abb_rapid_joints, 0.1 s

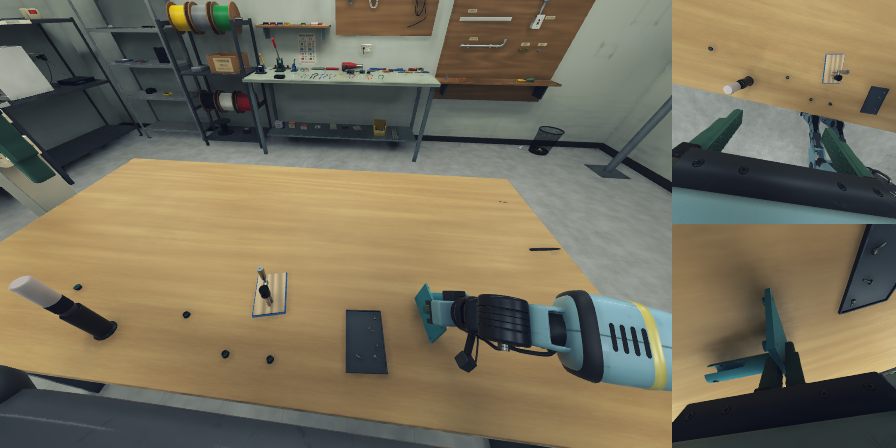R joints 95 56 -107 123 -145 52 -99, 457 -199 58, 47 23 -86, -16 97 17, 6. L joints 21 121 20 101 125 -100 20, 374 455 463, 0 0 -100, 0 -100 0, 110. Torso joints 445. Base. Camera 173 9 603, 72 8 -69, 11 -99 0
T_ROB_R: MoveAbsJ [95.2,55.7,-106.8,122.8,-145.0,52.0,-99.2], vmax, fine, tool0;
T_ROB_R: g_MoveTo 5.9;
T_ROB_L: MoveAbsJ [21.1,121.1,19.5,100.8,124.5,-99.7,19.6], vmax, fine, tool0;
T_ROB_L: g_MoveTo 110.0;
Set_torso [445.4];
Set_base [0.0,0.0,0.0];

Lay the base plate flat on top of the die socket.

T_ROB_R: MoveAbsJ [99.2,55.0,-106.7,122.9,-133.3,54.5,-103.2], vmax, fine, tool0;
T_ROB_R: g_MoveTo 0.4;
